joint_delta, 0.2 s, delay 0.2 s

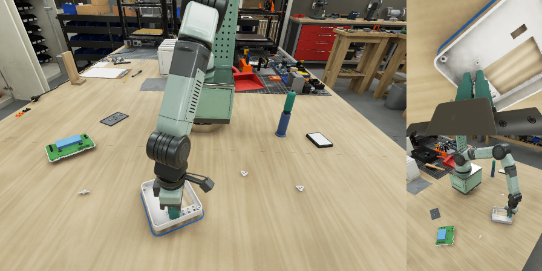R joints -8 64 -16 88 28 33 66, 534 -56 32, 0 0 -100, -100 0 0, 9. Camera 887 24 534, -82 -2 -57, -4 100 2

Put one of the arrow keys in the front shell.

R484452515509444526417513
